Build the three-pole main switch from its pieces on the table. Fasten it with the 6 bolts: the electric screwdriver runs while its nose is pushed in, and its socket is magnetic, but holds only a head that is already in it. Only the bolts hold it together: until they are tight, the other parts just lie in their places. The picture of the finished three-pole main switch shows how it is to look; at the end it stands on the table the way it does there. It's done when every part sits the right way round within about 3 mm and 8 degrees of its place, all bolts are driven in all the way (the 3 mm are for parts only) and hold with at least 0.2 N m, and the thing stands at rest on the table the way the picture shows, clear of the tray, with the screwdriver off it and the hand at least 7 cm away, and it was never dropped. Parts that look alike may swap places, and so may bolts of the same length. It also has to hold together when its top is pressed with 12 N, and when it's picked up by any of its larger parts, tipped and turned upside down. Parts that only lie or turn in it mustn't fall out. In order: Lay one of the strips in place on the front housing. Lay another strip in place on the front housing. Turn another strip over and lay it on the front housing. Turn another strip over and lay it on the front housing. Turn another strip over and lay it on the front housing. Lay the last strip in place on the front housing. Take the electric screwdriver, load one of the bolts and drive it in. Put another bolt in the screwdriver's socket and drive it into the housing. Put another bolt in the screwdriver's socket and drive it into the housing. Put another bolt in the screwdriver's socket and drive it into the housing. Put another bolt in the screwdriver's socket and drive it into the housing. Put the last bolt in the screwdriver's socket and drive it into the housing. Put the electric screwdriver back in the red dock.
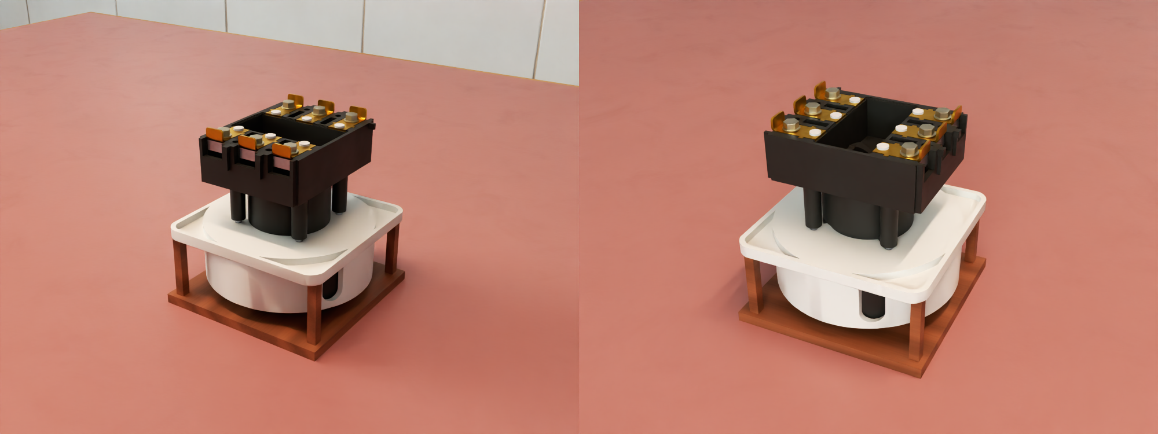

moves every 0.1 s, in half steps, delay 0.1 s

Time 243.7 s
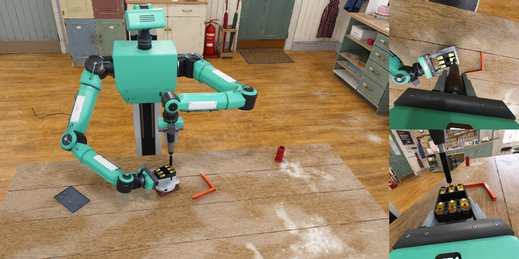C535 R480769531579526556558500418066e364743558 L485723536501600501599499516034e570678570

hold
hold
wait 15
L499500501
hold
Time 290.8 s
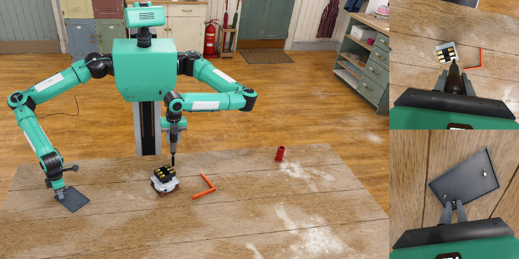C535 R357786505500600500555500416013e304702576 L488718530500600501599500516034e570680571

R501502501
R501498501500500500487
hold
hold
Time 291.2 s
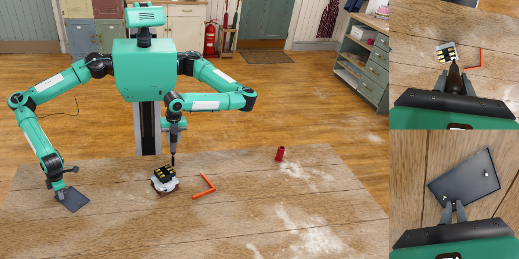C535 R358788505500600500555500416009e304702575 L488718530500600501599500516034e570680571

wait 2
R506494506
R509490508
R510494510
R509502508
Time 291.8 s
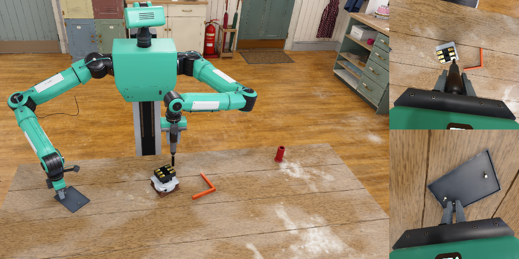C535 R358787506500600500555500416008e304702576 L488718530500600501599500516034e570680571

R507504507
R504500504500500500514
R503498503500500500505
hold
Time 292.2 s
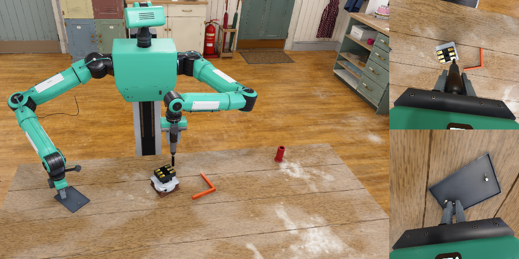C535 R360788507500600500555500416008e304703576 L488718530500600501599500516034e570680571

hold
hold
R497498500
R493498496
